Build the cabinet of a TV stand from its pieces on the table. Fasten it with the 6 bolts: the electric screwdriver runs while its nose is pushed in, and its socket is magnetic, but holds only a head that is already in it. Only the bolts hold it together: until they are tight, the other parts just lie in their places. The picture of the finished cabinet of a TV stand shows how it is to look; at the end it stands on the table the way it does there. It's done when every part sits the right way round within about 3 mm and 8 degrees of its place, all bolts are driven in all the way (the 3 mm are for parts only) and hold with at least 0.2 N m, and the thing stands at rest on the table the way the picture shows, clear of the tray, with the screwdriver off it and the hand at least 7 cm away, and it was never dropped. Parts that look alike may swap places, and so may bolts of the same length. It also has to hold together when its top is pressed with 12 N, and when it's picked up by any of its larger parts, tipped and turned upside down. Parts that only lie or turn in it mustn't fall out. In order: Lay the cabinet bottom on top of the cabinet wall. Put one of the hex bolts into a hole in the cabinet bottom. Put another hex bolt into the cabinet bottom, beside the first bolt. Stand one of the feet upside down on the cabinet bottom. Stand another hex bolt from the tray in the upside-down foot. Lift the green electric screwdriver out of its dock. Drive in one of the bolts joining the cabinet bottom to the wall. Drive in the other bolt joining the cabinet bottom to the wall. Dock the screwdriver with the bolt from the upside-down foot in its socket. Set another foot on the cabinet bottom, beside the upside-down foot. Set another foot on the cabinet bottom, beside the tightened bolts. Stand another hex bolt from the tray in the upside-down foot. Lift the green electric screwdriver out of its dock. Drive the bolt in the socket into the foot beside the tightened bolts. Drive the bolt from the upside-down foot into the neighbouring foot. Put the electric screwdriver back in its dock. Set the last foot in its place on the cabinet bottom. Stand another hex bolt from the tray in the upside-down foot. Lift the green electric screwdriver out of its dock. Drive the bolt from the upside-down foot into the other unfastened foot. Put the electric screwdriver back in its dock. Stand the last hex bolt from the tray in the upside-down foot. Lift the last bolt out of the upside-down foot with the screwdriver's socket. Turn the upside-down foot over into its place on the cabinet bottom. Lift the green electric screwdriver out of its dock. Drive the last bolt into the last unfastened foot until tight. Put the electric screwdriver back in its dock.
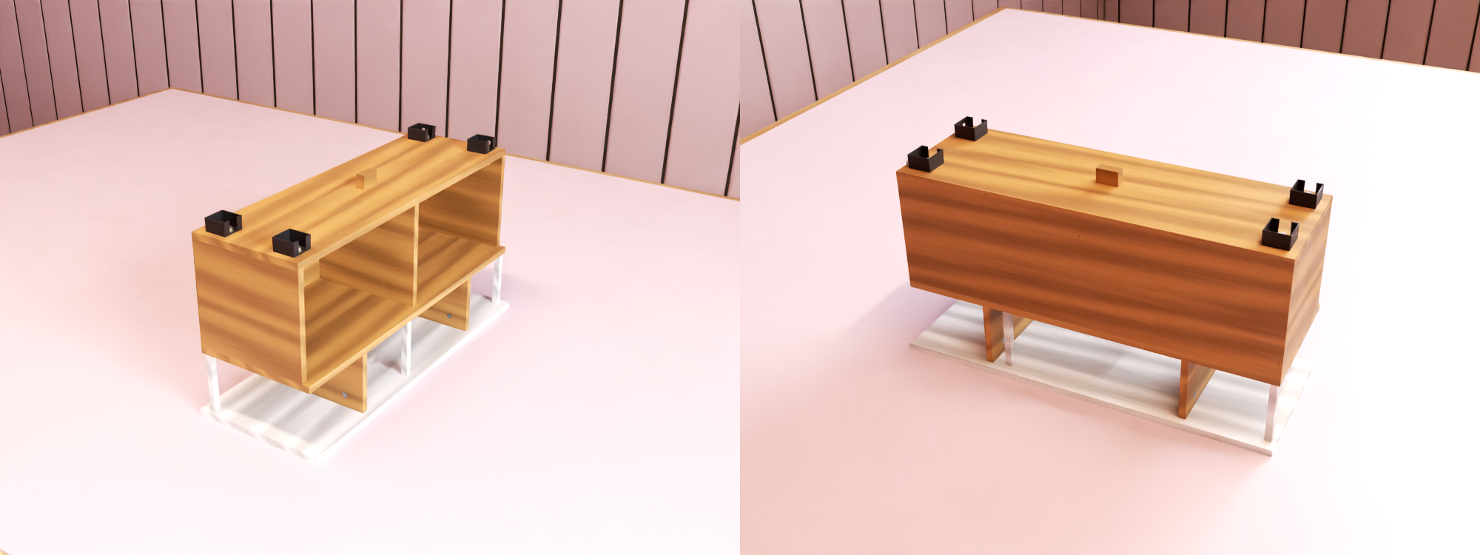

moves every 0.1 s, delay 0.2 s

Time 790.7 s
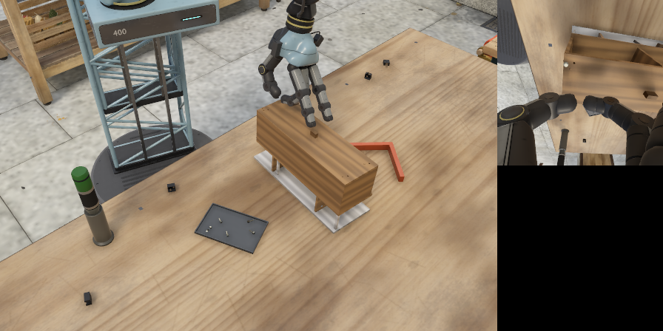C545 R518669474482597484570501429008t500483658i530625657m500515660r470624657e469516532

R480499453504483499500
R479501453504483498500
R478501452504483498500
R478503453504482498500
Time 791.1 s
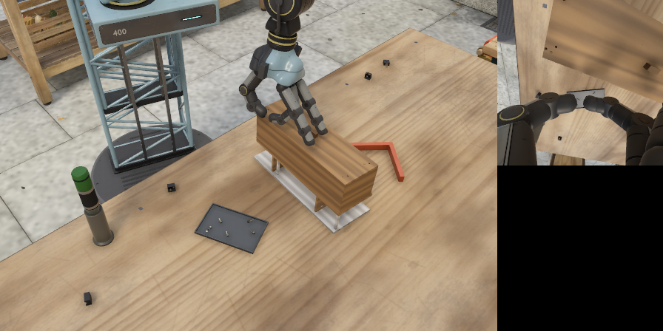C545 R510669455488598487585504448008t500483658i530625657m500515660r470624657e461517520

R479505454504482498500
R479509455504483498500
R479513455504483498500
R481519457504483498500
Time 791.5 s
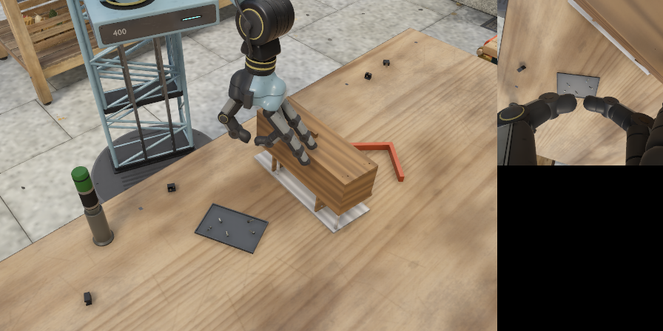C545 R502670438492599490595504469008t500483658i530625657m500515660r470624657e454520510

R483526460504482498500
R485534465504482498500
R488541473504483498500
R491546480503484497500
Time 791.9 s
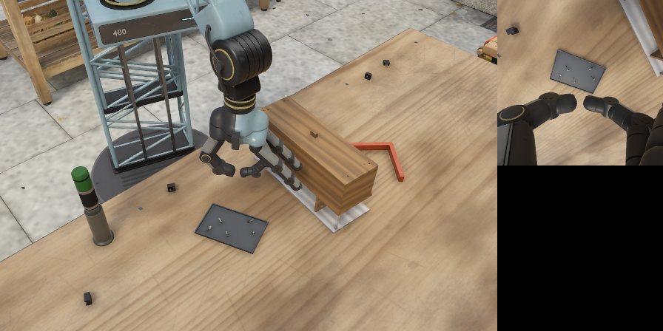C545 R494681420497600496600503497008t500483658i530625657m500515660r470624657e445532489

R494547486502486498500
R494544489502489498500
R496538493501493499500
R496531495500496499500
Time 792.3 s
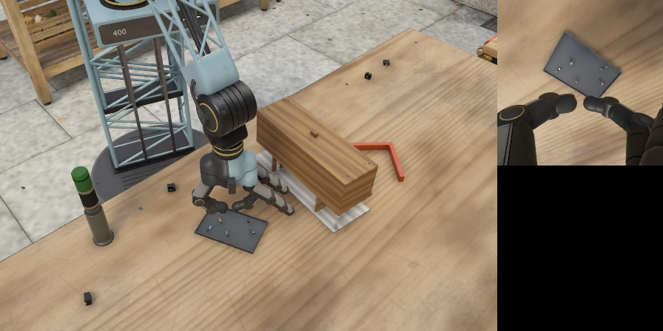C545 R491700413500600501598500518008t500483658i530625657m500515660r470624657e441547475

R498523499
R499516500
R500508501
hold
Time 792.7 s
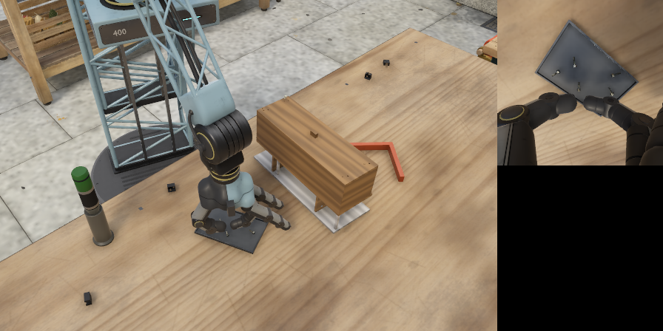C545 R490711412500600501598499521008t500483658i530625657m500515660r470624657e442554470

hold
hold
hold
hold
hold
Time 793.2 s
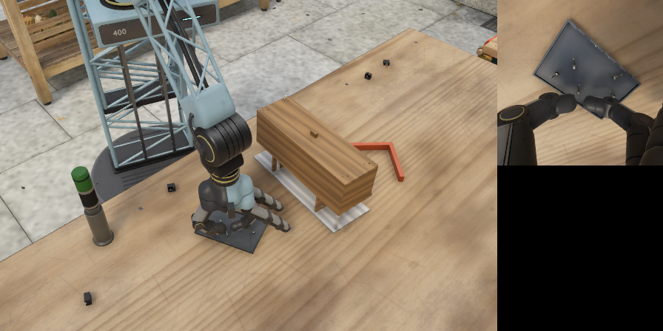C545 R490711412500600501598499521008t500483658i530625657m500515660r470624657e442554470

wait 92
R500501500500502500500
R499503501500505501500
R499504501500507501500
R500503501500508501500
R499503501500508501500
R500504501499507501500
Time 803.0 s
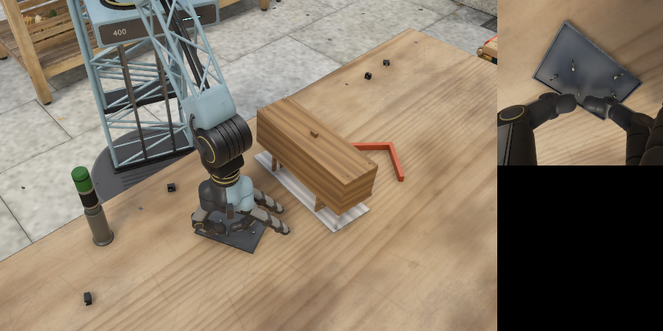C545 R490712412500600501599500515008t500483658i530625657m500515660r470624657e443554470

R500505501499505500500
R500505500500502500500
R500505500
R500505500
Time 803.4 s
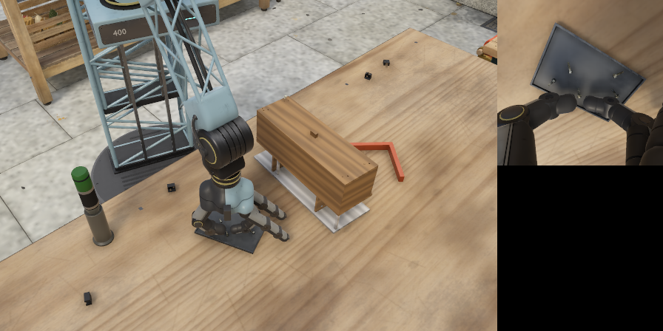C545 R489714413499600500600501505008t500483658i530625657m500515660r470624657e446555470

R500505500
R500505500
R500505500
R500504500
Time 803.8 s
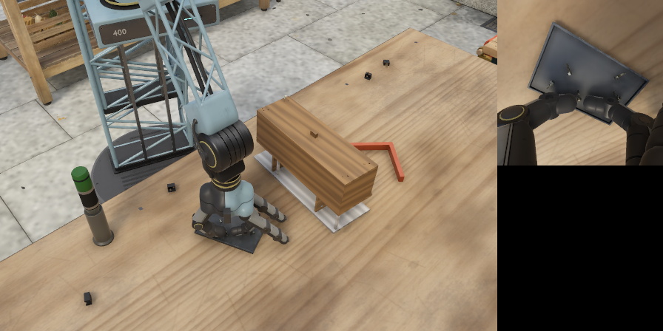C545 R489716412499600501600501505008t500483658i530625657m500515660r470624657e447557469

R500502500
R500500500
hold
hold
hold
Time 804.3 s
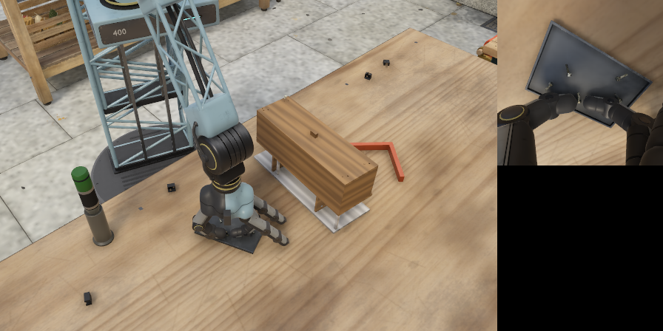C545 R489717412499600501600501505008t500483658i530625657m500514660r470624657e447557469

Rm500500501
hold
Rt500503500m500498500
Rt500505500m500495500
hold
R500497500t500504500m500495500
R500496500t500499500m500499500
R500498500t500500499i500498502m500498499r500497503
R499497500i500496503r500494505
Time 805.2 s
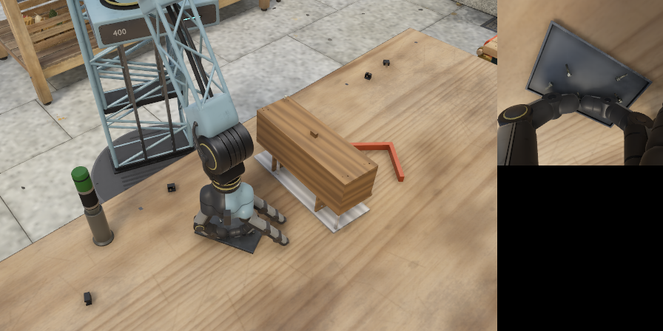C545 R489717412499600501600501505000t500487658i530625657m500510660r470624657e447557469

R500494500t500502499i500495504m500498499r500493506
R500492500i500496503
R500495501i500494505r500495504
Ri500494505r500496503
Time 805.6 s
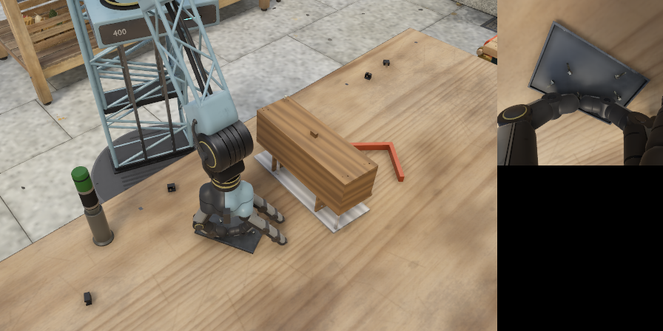C545 R489714412499600501600501505000t500487658i530620661m500510660r470619662e446555470

R500500500i500494504
Ri500497502r500497502
hold
hold
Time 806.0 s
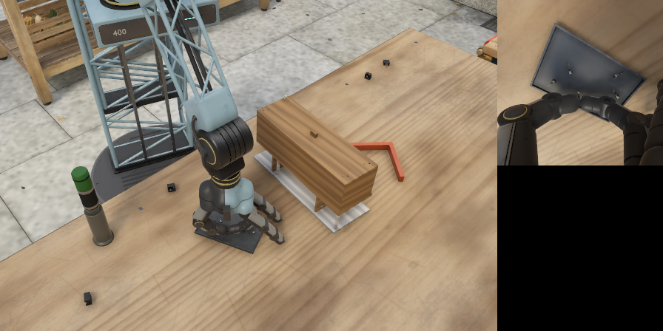C545 R489714412499600501600501505000t500487658i530613666m500510660r470614665e446555470

Ri500499500
hold
R500496500
R501487501
R502475501500502500500
R505464501500507500500
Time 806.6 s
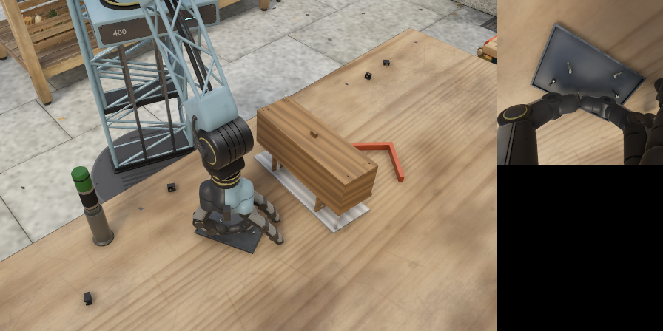C545 R490712413499600501600501505000t500487658i530612666m500510660r470613666e446554471

R507459501500512500500
R510456502500517499500
R511456504500521499500
R512456506500523499500
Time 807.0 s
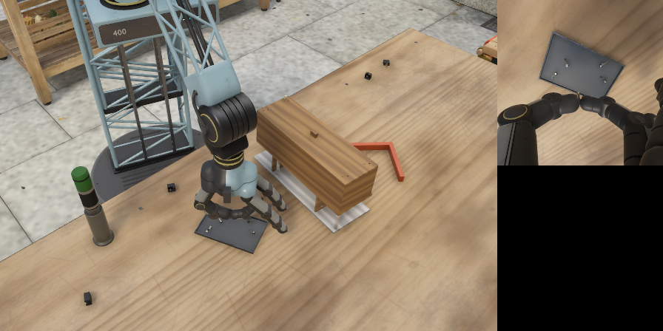C545 R492696413500600500599500490000t500487658i530612666m500510660r470613666e445544478

R516458508500523499500
R522461509501522499500
R530467511501522499500
R536474513501522500500
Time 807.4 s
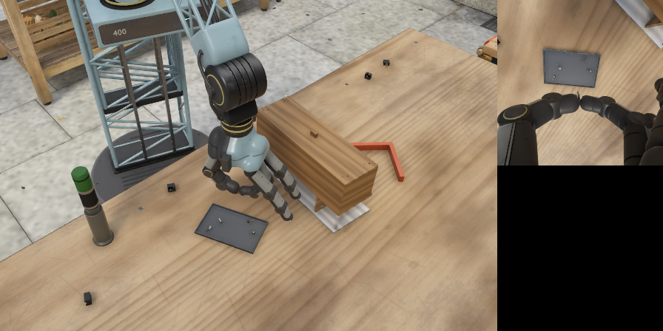C545 R498681416501600500592499462000t500487658i530612666m500510660r470613666e447536486

R540481516500522500500
R542489517500522500500
R543496517500523499500
R543500516500522500500
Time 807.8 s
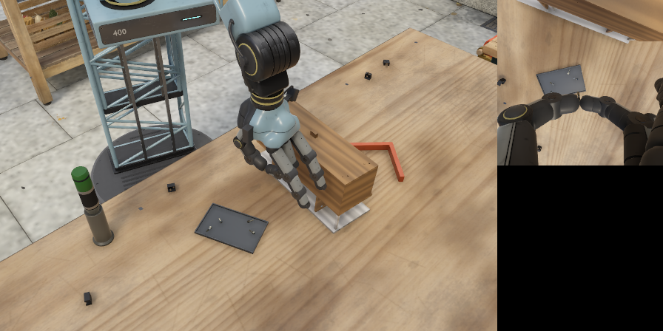C545 R515670422502600499573498431000t500487658i530612666m500510660r470613666e458531496

R544502516500521500500m500497499
R544503517500517499500
R539506516500513499500
R529508512500507499500
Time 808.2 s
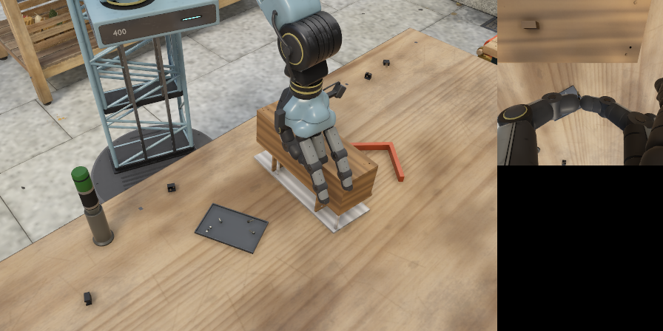C545 R533671428502600499549498413000t500487658i530612666m500510660r470613666e470534501

R518510507
R508509503
R502507502500500500500
R500504501
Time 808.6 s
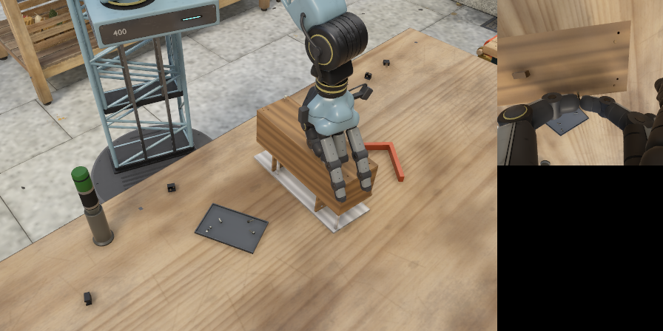C545 R542674432502600499544498410000t500487658i530612666m500510660r470613666e476538502

hold
hold
hold
hold
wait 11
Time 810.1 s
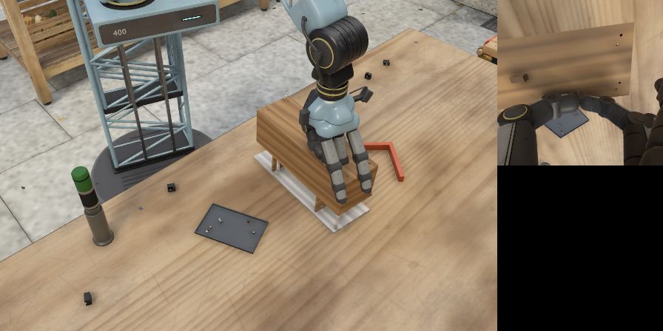C545 R542675432502600499543498410000t500487658i530612666m500510660r470613666e477538502

hold
hold
Rm500497498
hold
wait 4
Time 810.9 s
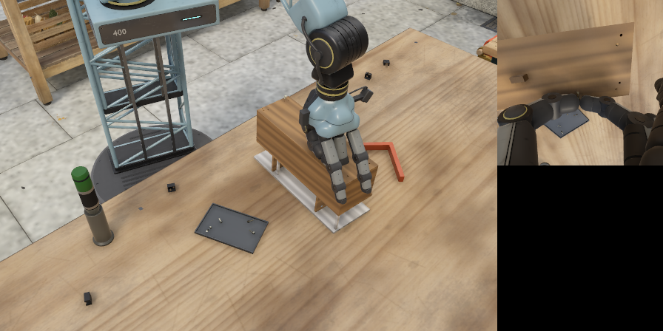C545 R542675432502600499543498410000t500487658i530612666m500510660r470613666e477538502

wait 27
R499502500
R499504500
hold
Rt500501500m500498499
Rm500499500
Rt500499500m500501500
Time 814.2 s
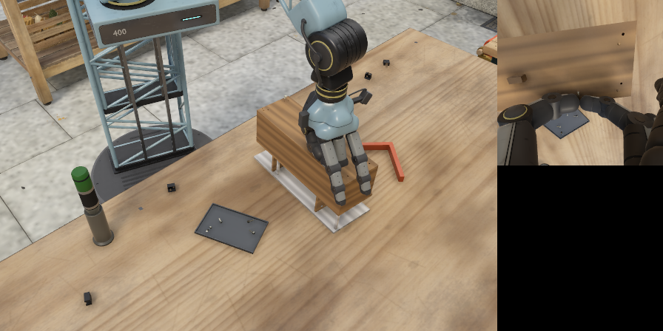C545 R542676432502600499543498410000t500487658i530612666m500510660r470613666e477538501

hold
Rt500498500m500502500
Rt500496500i500504497m500504500r500504497
Rt500497500i500508495m500504500r500507494
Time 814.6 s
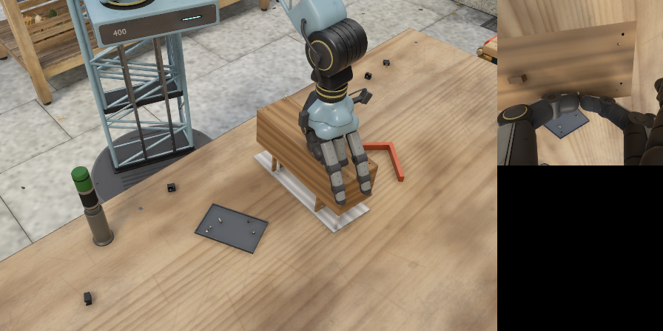C545 R542676432502600499543498410001t500486658i530612666m500510660r470613666e477538501

Ri500509493r500509493
Ri500507495r500508494
Ri500504496r500505496
Ri500503497r500502498
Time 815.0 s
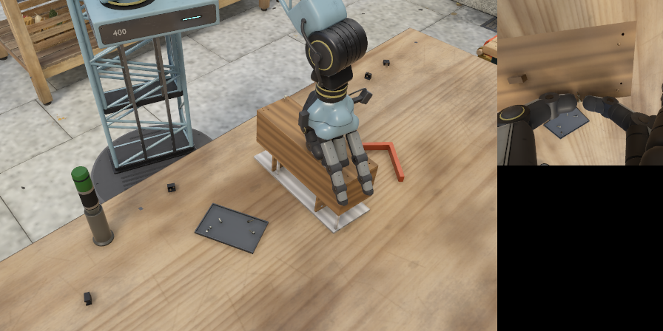C545 R542676432502600499543498410007t500483658i530620661m500514660r470621660e477538501

Ri500502498r500501499
hold
hold
hold
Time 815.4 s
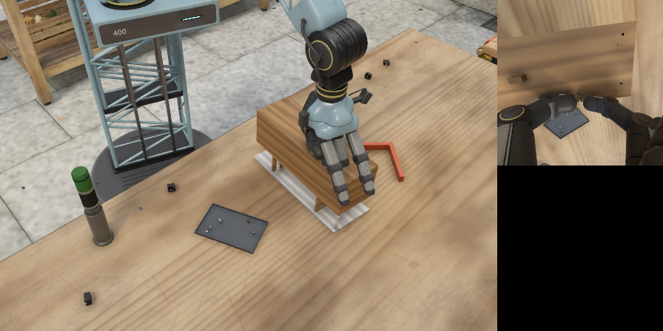C545 R542676432502600499543498410008t500483658i530625657m500514660r470625657e477538501

hold
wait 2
R499498499502499497500
R499496499504499493500
R497496498508498487500e475498483
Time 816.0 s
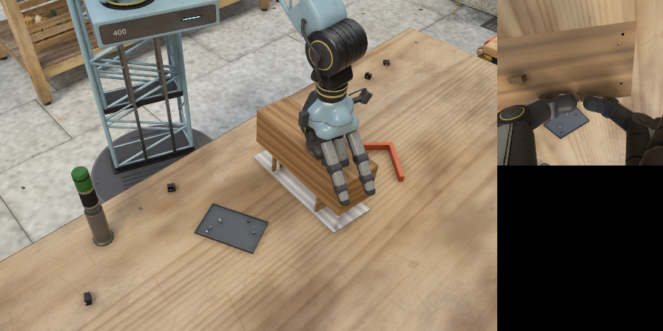C545 R542676432502600499544498410008t500483658i530625657m500514660r470625657e476538501

R497498498512496483500e471501477
R496500497514495479500e467506470
R496500496516494477500e466512466
R496499497516494475500e467517465
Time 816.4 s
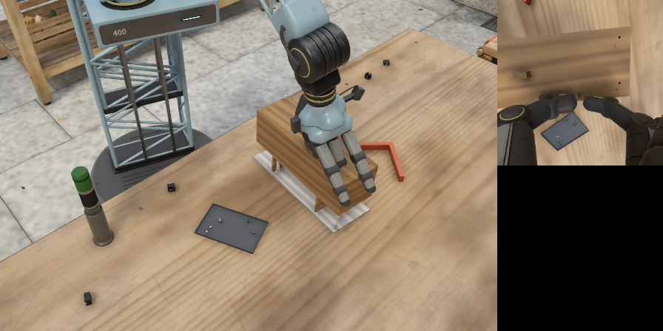C545 R541675432517598509547500412008t500483658i530625657m500514660r470625657e468538496

R497499497516495475500
R497501497517495475500e461531457
R496501496517495476500
R497502497516495476500
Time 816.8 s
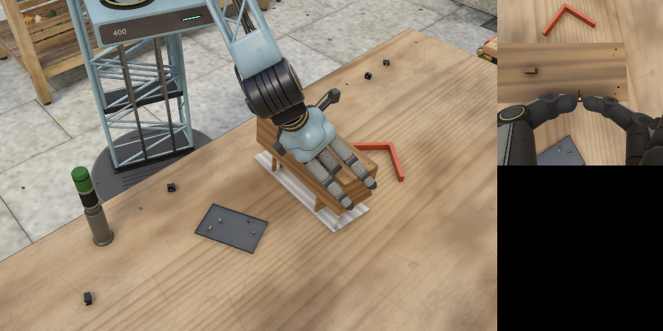C545 R541675432548581533555502417008t500483658i530625657m500514660r470625657e452547478

R498501498515495478500
R497501498513496480500
R498501498511497484500
R499501499508498489500
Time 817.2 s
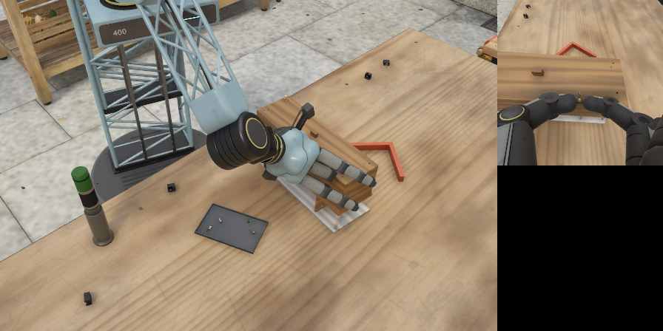C545 R540674431564558550561501421008t500483658i530625657m500514660r470625657e442559466

R501501501505499493500
hold
R501501501501500498500
hold
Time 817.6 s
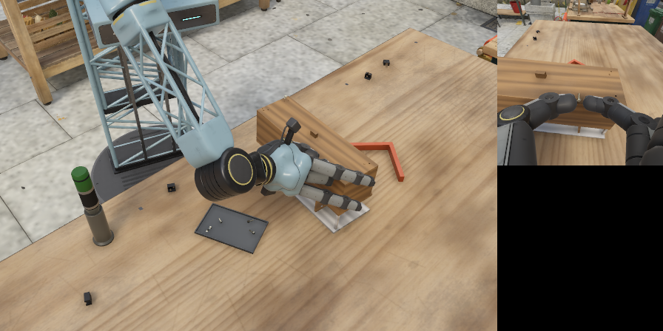C545 R540675431571541558564499423008t500483658i530625657m500514660r470625657e436571459

R500500500
hold
hold
hold
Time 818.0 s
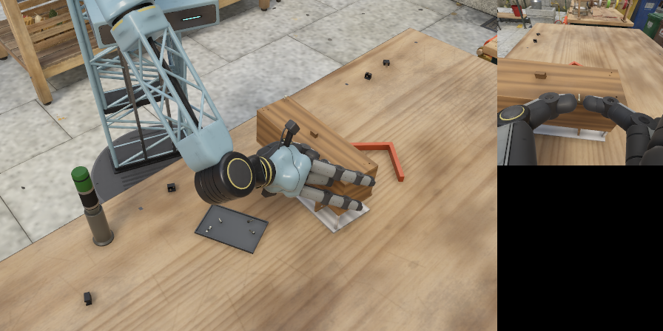C545 R540675431571540558564498423008t500483658i530625657m500514660r470625657e435571459

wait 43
R501501501
R502502501
R502502501
hold
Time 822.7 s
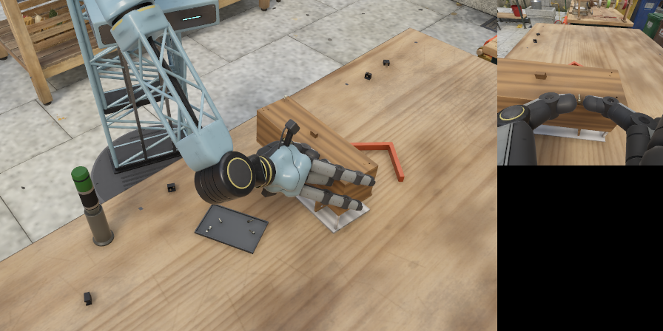C545 R541675431571540558564498423008t500483658i530625657m500514660r470625657e436572458

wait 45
Rt500501500m500499500
Rt500505500m500495500
R500500501
Rt500505500m500495500
Rt500504500m500495500
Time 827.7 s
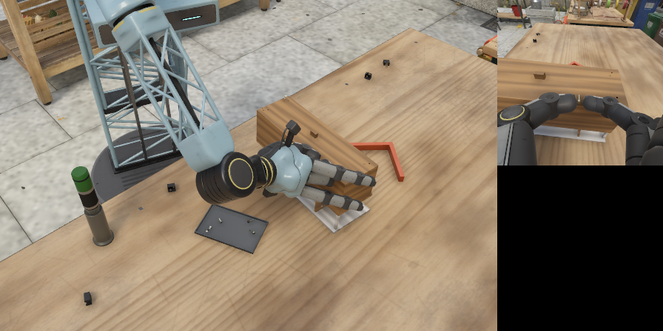C545 R541675431571540558564498423004t500485658i530625657m500512660r470625657e436572458

Rt500500499m500499499
Rt500500499i500497503m500497498r500496503
Ri500496504r500494505
Rt500502499i500495505m500497499r500493506
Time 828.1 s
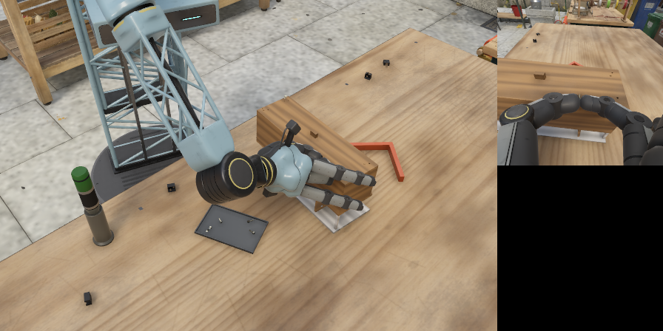C545 R541675432571540558564498423000t500488658i530625657m500509661r470625657e436572458

R500499500i500493506m500497499r500494505
R500497500i500495504r500495504
R500495500i500499501
R500494500i500499501
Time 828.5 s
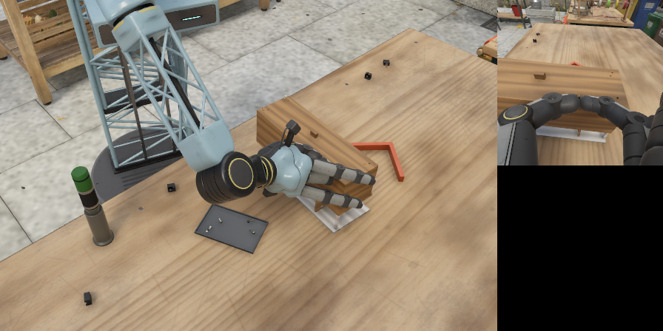C545 R541675432571540558564498423000t500487658i530620661m500509660r470618663e436572458

Rr500499501
R500498500i500500499r500499501
Ri500501499
hold
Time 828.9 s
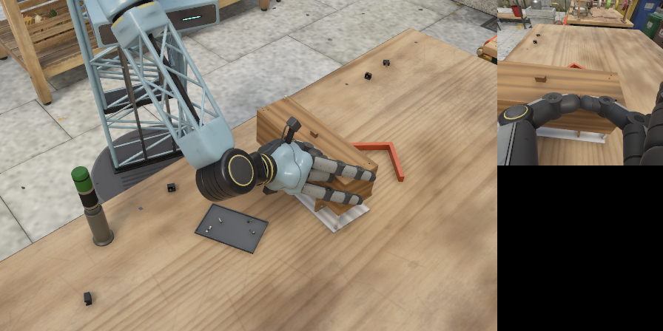C545 R541673432571540558564498423000t500487658i530617664m500509660r470615665e435570459

Rr500500499
hold
Rr500499500
hold
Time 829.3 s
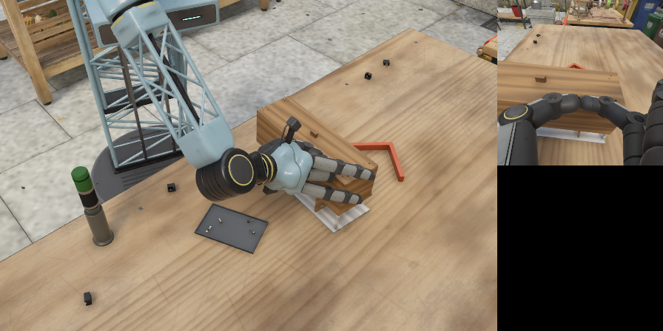C545 R541673432571540558564498423000t500487658i530615665m500509660r470614665e435570459

hold
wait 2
Rr500501500
hold
hold
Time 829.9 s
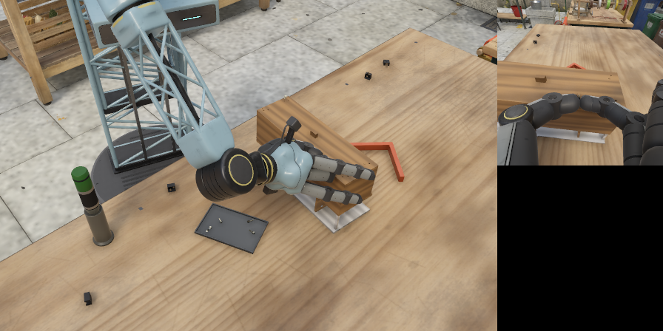C545 R541673432571540558564498423000t500487658i530615665m500509660r470614665e435570459

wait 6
Rm500496498
hold
hold
hold
hold
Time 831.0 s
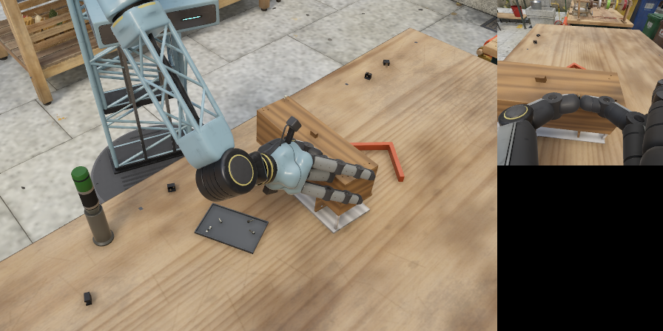C545 R541673432571540558564498423000t500487658i530615665m500509660r470614665e435570459

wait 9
R497494499i500502498m500495497r500498501
R493486497i500501499r500497502
R489478501497497500500r500496503
R488474507493493500500t500503499i500501499r500495503
R490474511489489500500
